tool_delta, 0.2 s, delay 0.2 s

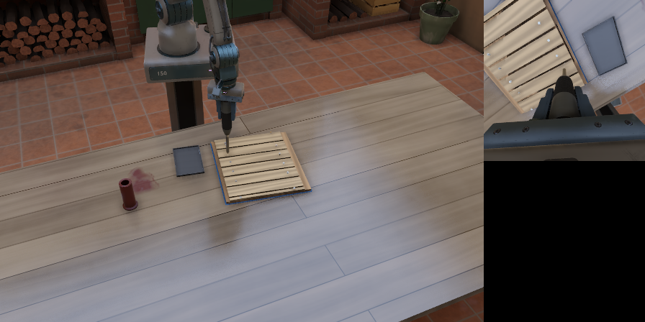R -54 917 1259, 0 100 0, -98 0 19, 34. Base. Camera 1097, 0 66 75, 100 0 0

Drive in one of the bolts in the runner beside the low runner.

R499500508500500500491 B500500500
